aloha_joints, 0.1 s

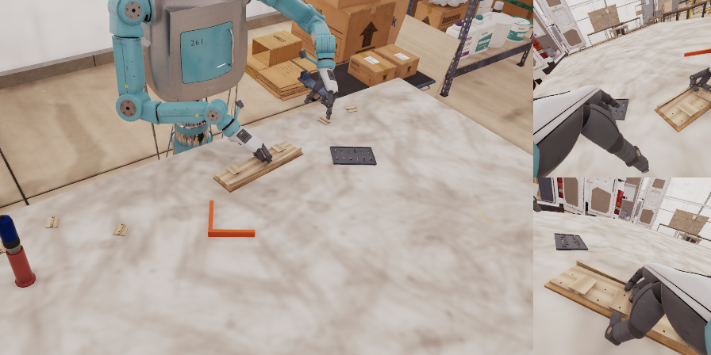R joints 20 13 -42 101 8 -53 49, 468 10 14, 4 45 -89, 99 9 9, 30, tips 16 16 107, 16 78 107, 6 43 74. L joints 7 57 -12 124 51 -56 44, 443 260 114, 0 -41 -91, -100 0 0, 72, tips 15 12 123, 15 -106 124, 6 -44 74. Torso joints 291. Base. Camera 1546 -823 1060, -60 48 -64, 58 81 6
[0.126, 0.996, -0.208, 2.162, 0.883, -0.972, 0.767, 0.75, 0.015, 0.012, 0.123, 0.015, -0.106, 0.124, 0.006, -0.044, 0.074, 0.346, 0.222, -0.726, 1.771, 0.142, -0.933, 0.850, 0.31, 0.016, 0.016, 0.107, 0.016, 0.078, 0.107, 0.006, 0.043, 0.074, 0.291, 0.000, 0.000, 0.000]

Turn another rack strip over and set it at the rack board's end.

[0.126, 0.996, -0.208, 2.162, 0.884, -0.972, 0.767, 0.74, 0.015, 0.012, 0.123, 0.015, -0.106, 0.123, 0.006, -0.044, 0.074, 0.348, 0.225, -0.723, 1.785, 0.146, -0.947, 0.850, 0.31, 0.016, 0.017, 0.107, 0.016, 0.078, 0.107, 0.006, 0.043, 0.073, 0.291, 0.000, 0.000, 0.000]
